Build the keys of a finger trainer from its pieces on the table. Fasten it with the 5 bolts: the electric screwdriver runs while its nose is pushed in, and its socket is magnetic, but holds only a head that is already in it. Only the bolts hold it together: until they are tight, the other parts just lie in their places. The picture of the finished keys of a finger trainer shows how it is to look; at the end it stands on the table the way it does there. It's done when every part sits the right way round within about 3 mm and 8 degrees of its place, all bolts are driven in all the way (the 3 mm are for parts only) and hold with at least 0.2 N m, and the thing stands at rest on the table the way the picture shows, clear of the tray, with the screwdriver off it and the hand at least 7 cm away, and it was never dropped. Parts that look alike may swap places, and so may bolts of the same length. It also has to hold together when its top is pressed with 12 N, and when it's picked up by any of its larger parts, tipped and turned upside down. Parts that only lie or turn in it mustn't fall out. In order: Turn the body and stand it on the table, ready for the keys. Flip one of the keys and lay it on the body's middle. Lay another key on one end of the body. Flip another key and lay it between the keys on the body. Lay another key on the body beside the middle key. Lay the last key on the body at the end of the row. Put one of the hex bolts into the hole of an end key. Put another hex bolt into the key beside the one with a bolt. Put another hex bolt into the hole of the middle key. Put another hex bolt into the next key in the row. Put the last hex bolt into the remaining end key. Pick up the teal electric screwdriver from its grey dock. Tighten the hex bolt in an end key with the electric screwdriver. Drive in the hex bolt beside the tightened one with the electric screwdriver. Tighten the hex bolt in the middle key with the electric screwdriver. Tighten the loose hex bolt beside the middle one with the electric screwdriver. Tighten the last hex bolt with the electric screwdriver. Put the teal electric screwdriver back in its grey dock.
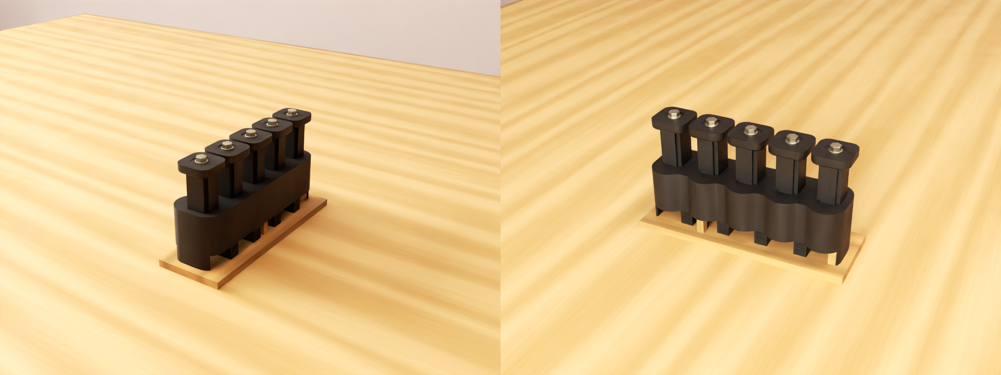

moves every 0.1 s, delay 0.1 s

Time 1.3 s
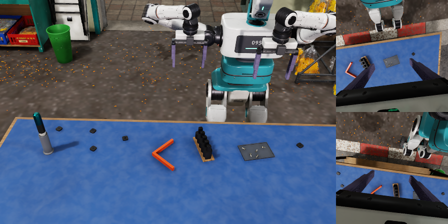C540 R523698576500600500600500500128e476656629 L609686535500600499600500501128e673639571

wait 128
R500498500 L500498500
R500491500e500491500 L500491500e500491500
R500483500e500482500 L500483500e500482500
R500478500e499478500 L500478500e501477500
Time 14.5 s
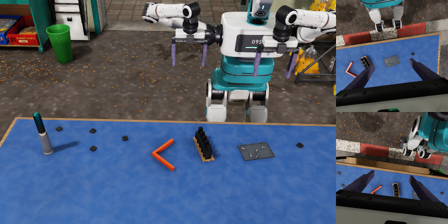C540 R523695576500600500600500500128e476654629 L609683535500600499600500501128e672637571

R500479500e499479500 L500479500e501478499
R500483500 L500483500e501482499
R500491500 L500491500
hold
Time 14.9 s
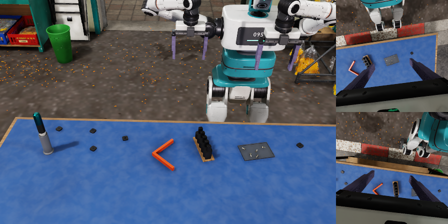C540 R523686576500600500600500500128e476645629 L609674535500600499600500501128e673628571

hold
hold
hold
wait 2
L501500500 B500500503
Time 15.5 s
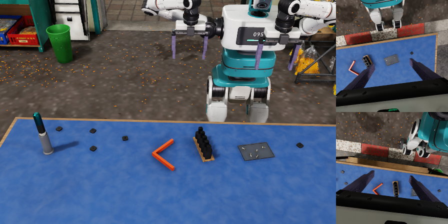C540 R523686576500600500600500500128e476644629 L609674535500600499600500501128e672628571

R502500498500499500500 L503500500500499500500 B500500509
R505500494500498500500 L507500500500498500500 B500500516
R507499492500498500500 L510500500500498500500 B500500522
R507499493500497500500 L511500500500497500500 B500500527
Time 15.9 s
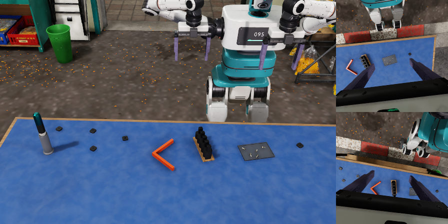C540 R527686571500600500600500506128e477643625 L615674535500600499600500506128e676628573

R506500493500497500500 L510499501500497500500 B500500533
R507500493500498500500 L510499501500498500500 B500500539
R508500493500498500500 L510500501500498500500 B500500545
R508500493500497500500 L510500502500497500500 B500500550
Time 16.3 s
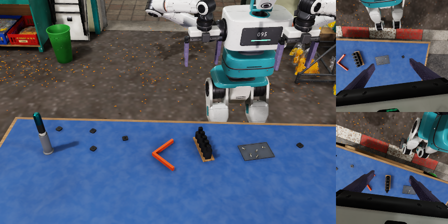C540 R538686560500600500598500520128e483638610 L632674538500600499598500521128e687628581

R507500494499497500500 L510500503500497500500 B500500555
R507500495499498500500 L509500503500498500500 B500500560
R507500496500498500500 L508500502500498500500 B500500564
R507500496500498499500 L507500502501498500500 B500500567
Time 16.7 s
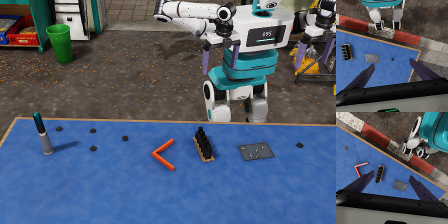C540 R558686547499600500591501541128e493634588 L654674545500600499591500541128e701628597

R506500497500498499500 L506500503501498500500 B500500571
R505500498 L505500504 B500500574
R506500498499499500500 L505499504500499500500 B500500577
R506500499499498500500 L504499503500499500500 B500500579
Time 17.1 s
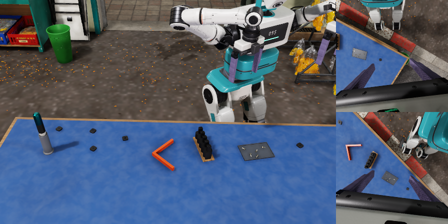C540 R584686538500600500578500562128e511632563 L678674560500600500578500562128e711628620

R504500499 L503500503500499500500e502496504 B500500580
R503500500 L502500503500499500500 B500500582
R502500500 L502500502500499500500 B500500583
R502500500500499500500 B500500583
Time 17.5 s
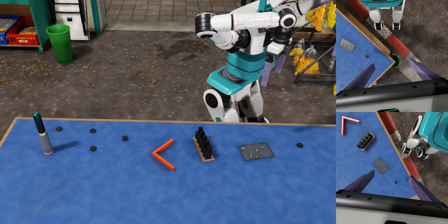C540 R614686535500600500559500581128e536630542 L698674581500600500559500581128e715627648

L501500501 B500500582
B500500582
L499500500 B500500581
R499500500 L499500499 B500500579
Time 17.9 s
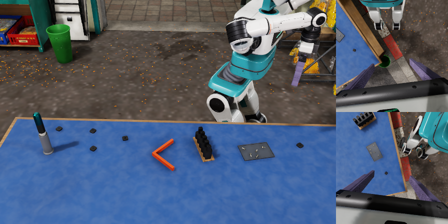C540 R642686540500600500536500593128e566630527 L711674607500600500536500593128e711627676

R498500499500501499500 L499500497 B500500577
R497500499 L499500496 B500500575
R496500498500501500500 L499500496500501500500 B500500572
R495500498500501500500 L499500496500502500500 B500500568
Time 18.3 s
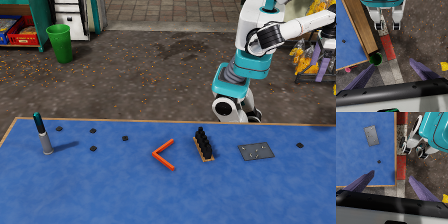C540 R665686551500600500514500599128e594631520 L717674631500600500513500599128e700627699

R495500497500502500500 L499500495 B500500564
R494500496500502500500 L499499494500501500500 B500500560
R494500496500502500500 L499499493500502500500 B500500555
R494500496500502500500 L500500492501502500500 B500500550
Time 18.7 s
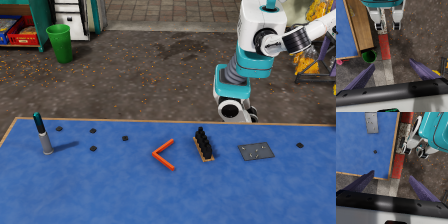C540 R680686562500600500497500600128e618632518 L718674650500600500496500600128e688627714

R494500495500502500500 L501500492501502499500 B500500545
R494500494500502500500 L500500492500502499500 B500500540
R494500494500502500500 L500500491500502500500 B500500535
R493500494500502500500 L501500490500503500500 B500500529
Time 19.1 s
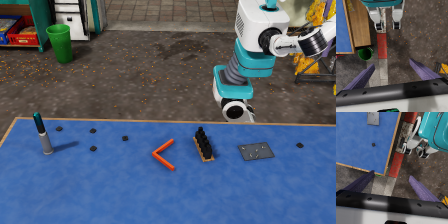C540 R689686570500600500487500599128e634635519 L717674661501600500486500599128e678627722

R493500493500502500500 L501500490500503500500 B500500522
R493500492500503500500 L501500490500503500500 B500500516
R493500492500503500500 L502500489500503500500 B500500510
R493500492500503500500 L502500489500502500500
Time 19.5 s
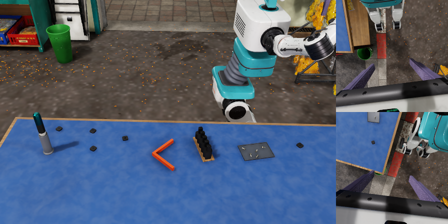C540 R690686572500600500484500599128e641639519 L717674664501600500484500599128e674627723

R493500492500503500500 L501500490500502500500 B495500501
R494500494 L501500493500502500500 B487500500
R495500497 L499499496 B478500500
R497499499500501500500 L498499498 B469500500
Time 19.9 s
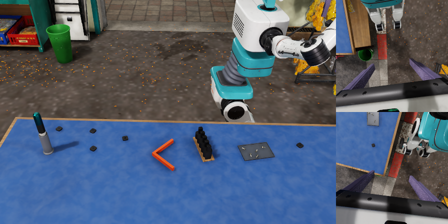C540 R685686569500600500487500599128e638644516 L714674660500600500487500599128e672628719

B461500500
B454500500
R499500500 B448500500
R499500500 B442500500
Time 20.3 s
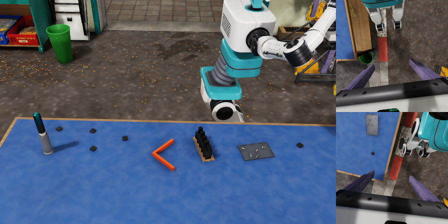C540 R666686566500600500488500599128e621644514 L696674657500600500487500599128e656628716

B438500500
B435500500
B433500500
B433500500
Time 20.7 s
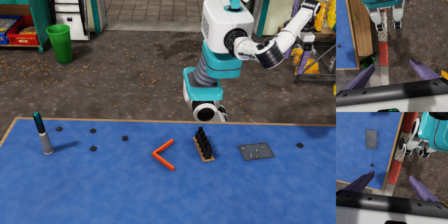C540 R638686563500600500488500599128e594644511 L668674654500600500487500599128e629628713

B433500500
L500500500500501500500 B435500500
B438500500
B442500499
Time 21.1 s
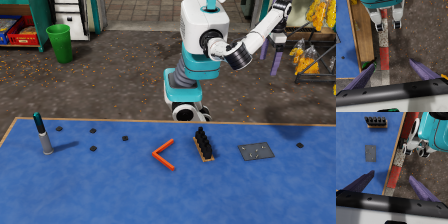C540 R608686559500600500488500599128e564644507 L638674650501600500487500599128e599628709

B446500499
B453500500
B460500501
L502501500 B468500500
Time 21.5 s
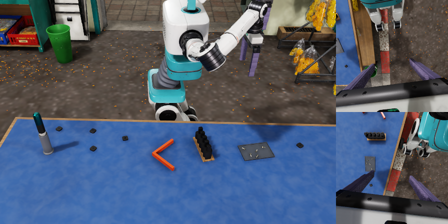C540 R585686556501600500488500599128e540644504 L615674647501600500488500599128e575628706

B476500500
B485500500
B494500500
R501501500 B499500497
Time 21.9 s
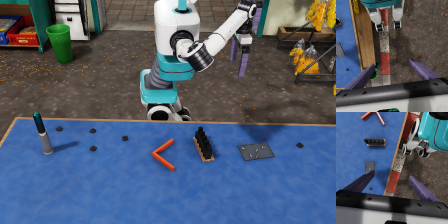C540 R576686555501600500488500599128e529644503 L606674646501600500488500599128e564628705

R499501498 L502501497 B500500492
R495500495500501500500 L500500493500501500500 B500500485
R493499493500503500500 L499499490500503500500 B500500479
R493500493500503500500 L501500490500503500500 B500500473
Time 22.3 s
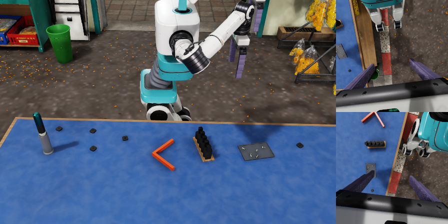C540 R573686552501600500493500600128e525646501 L607674641500600500492500600128e566628702

R492500494500502500500 L501500490500503500500 B499500467
R492500494500502501500 L500500490 B499500462
R491500494500503501500 L499500490500502499500 B500500456
R492500494500503500500 L499500490500503500500 B500500451
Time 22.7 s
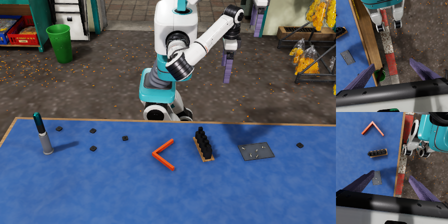C540 R560686541500600500507500600128e511651497 L607674625500600500507500600128e573628690

R493500495500502500500e493506499 L499500490500503500500 B500500446
R492500496499502500500e489499502 L498500491500502500500 B500500441
R492500497499502500500e489498502 L498499492500502500500e496497493 B500500437
R492500497500502501500e490498502 L498499493500502500500 B500500433
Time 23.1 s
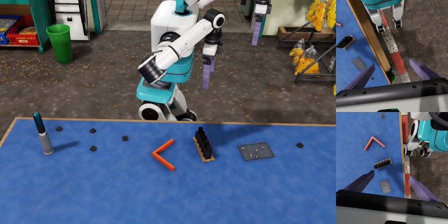C540 R540686530501600500528500596128e485654497 L603674602500600500528500596128e581629673

R493500497500502501500e491498503 L498500493500502499500 B500500430
R493500498500502500500e491499504 L497501494 B500500427
R492506500501502504500 L497500495499501500500 B500500424
R491512501503501508500e499496502 L497500495499502500500 B500500421
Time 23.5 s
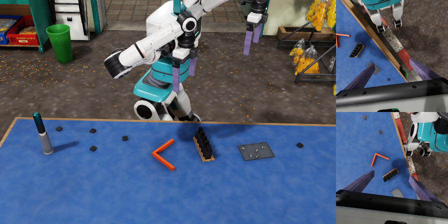C540 R513686523500600501551500586128e453654504 L592674576501600500550499586128e585628651

R492513501503501508500e499495502 L498501496 B500500419
R493508501502501505500 L498500497500501500500 B500500418
L498499498 B500500418
R499500501 L498500499 B500500417
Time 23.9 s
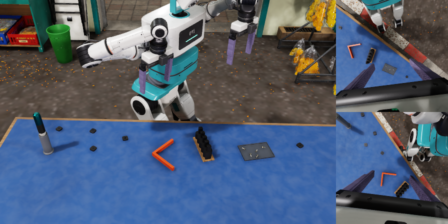C540 R482691523491599507572502569128e422653519 L574674553500600500572500569128e586628627

B500500417
B500500418
B500500419
L501500501 B500500420
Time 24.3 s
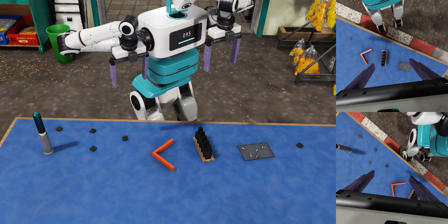C540 R455691531494599508587502549128e396654542 L551674536500600500587500549128e582628604

R501500499 L502500501 B500500422
R502497498499500499500 L503500501500499500500 B500500425
R504492496496499498500 L504500501 B500500428
R505489494493499497500e500501500 L505500501500499500500 B500500431
